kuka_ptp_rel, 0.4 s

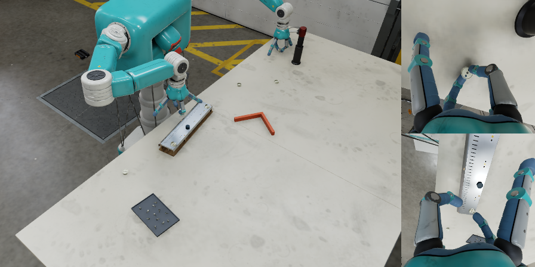R joints 72 80 -64 134 -87 85 -73, 340 -282 139, 0 0 -100, 81 -59 0, 30, tips 0 -22 111, 95 0 110, 0 22 111, -96 0 108. L joints 57 81 -73 79 -84 64 -14, 476 532 13, 7 -3 -100, 91 -40 8, 10, tips 0 11 121, 83 0 118, 0 -12 121, -83 0 118. Torso joints 375. Base. Camera 953 -1206 1091, -35 63 -70, 87 49 0

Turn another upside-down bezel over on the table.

R: PTP_REL {A1 -0.01, A2 -0.02, A3 -0.01, A4 -0.05, A5 0.00, A6 0.00, A7 -0.04}
R: GRIP(29.3)
L: PTP_REL {A1 2.45, A2 -2.59, A3 -1.12, A4 -3.15, A5 -0.94, A6 5.50, A7 0.23}
L: GRIP(2.6)
L: SET_thumb({thumb_x 0.0, thumb_y -1.3, thumb_z -0.5})
L: SET_index({index_x 1.6, index_y 0.0, index_z -1.1})
L: SET_middle({middle_x 0.0, middle_y 2.9, middle_z -1.7})
L: SET_ring({ring_x -1.6, ring_y 0.0, ring_z -0.6})
